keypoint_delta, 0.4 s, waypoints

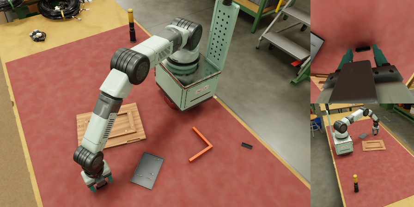R -226 903 359, 0 100 0, -84 0 -55, 62. Camera 1690, -1 76 65, 100 1 0

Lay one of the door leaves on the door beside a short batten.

R499510500496500498503500503
